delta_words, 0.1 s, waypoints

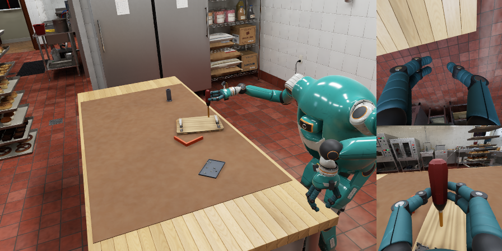R 81 707 1781, -95 11 -30, -30 0 95, 24, tips 0 -21 145, 12 21 146, -12 21 146. L 431 776 831, 0 100 0, 100 0 6, 29, tips 0 24 145, 12 -22 146, -12 -23 146. Base. Camera 1669, -3 45 89, 100 7 0

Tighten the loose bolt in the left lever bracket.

R right 58 down 6 away 4 tipaway 0 close 15t500522491i500482493m500482494 L near 1 tipaway 0 open 1t500500500i500499500m500500500 B500500500
